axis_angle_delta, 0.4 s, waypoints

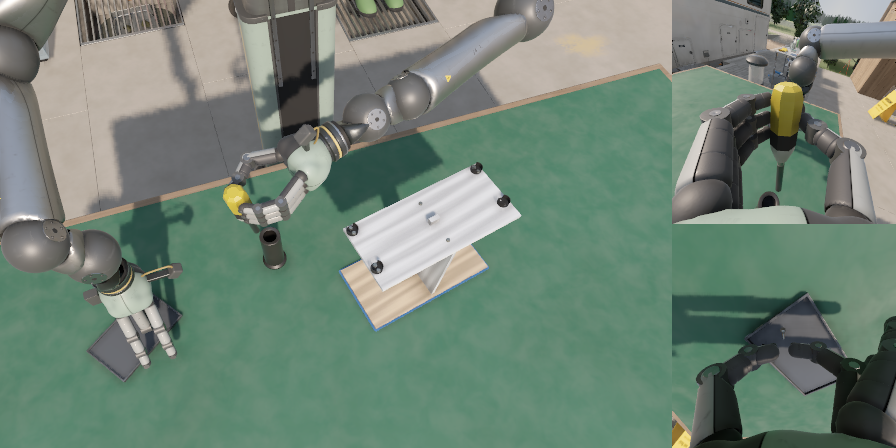R 477 -450 789, -2 1 -100, 100 8 -2, 9, tips 0 -14 129, 23 103 129, 0 12 131, -23 100 131. L 463 -228 1029, 29 -95 -14, -94 -31 14, 27, tips 0 24 145, 23 -20 146, 0 -20 146, -23 -20 147. Base. Camera 863 -233 1634, -46 18 -87, 33 94 2

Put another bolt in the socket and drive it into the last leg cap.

right position: 0.1 -0.1 -0.3; rotation: -0.98 -0.21 0.06 0.6; gripper: 0.9; thumb: 0.0 0.0 0.0; index: 0.0 -0.1 0.1; middle: 0.0 0.0 0.0; ring: 0.0 0.3 -0.3
left position: -0.1 -0.1 -0.1; rotation: 0.21 -0.96 0.18 0.3; gripper: 1.1; thumb: 0.0 -2.4 -1.0; index: 0.0 1.3 -0.4; middle: 0.0 1.3 -0.4; ring: 0.0 1.5 -0.5
base: 0.0 0.0 0.0
